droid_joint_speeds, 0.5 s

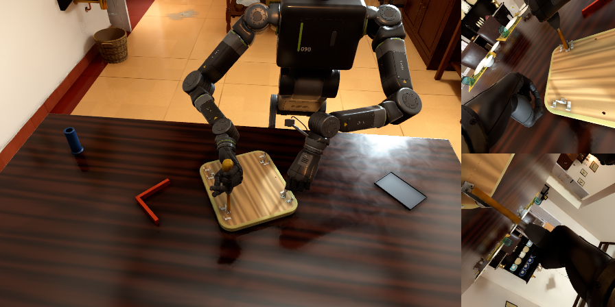R joints 34 42 -39 91 -14 -25 -24, 658 -302 187, 86 -50 -9, 49 87 -6, 0, tips 12 53 118, 19 48 125, 5 37 118, -10 39 73, -22 37 70. L joints 63 10 -71 80 38 -66 37, 543 -69 100, 0 0 -100, -87 50 0, 0, tips 18 -41 106, 20 -51 108, 7 -44 68, -10 -42 60, -21 -40 54. Torso joints 304. Base. Camera 1299 -185 943, -73 -8 -68, -11 99 -1

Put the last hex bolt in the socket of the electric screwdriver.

[0.01, -0.01, 0.00, -0.01, 0.00, 0.00, 0.00, 1.00, 0.000, 0.000, 0.000, 0.000, 0.000, 0.000, 0.000, 0.000, 0.000, 0.000, 0.000, 0.000, 0.000, 0.000, 0.000, 0.00, 0.00, 0.00, 0.00, 0.00, 0.00, 0.00, 1.00, 0.000, 0.000, 0.000, 0.000, 0.000, 0.000, 0.000, 0.000, 0.000, 0.000, 0.000, 0.000, 0.000, 0.000, 0.000, 0.000, 0.000, 0.000, 0.000]
